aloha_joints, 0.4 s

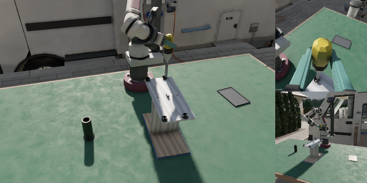R joints 19 20 93 -24 149 -20, 274 49 354, -43 74 -52, 87 50 0, 33. Camera 1079 -308 745, -78 22 -58, 27 96 0
[0.333, 0.350, 1.620, -0.414, 2.605, -0.348, 0.41]

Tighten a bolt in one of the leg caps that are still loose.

[0.378, 0.305, 1.624, -0.282, 2.538, -0.187, 0.00]
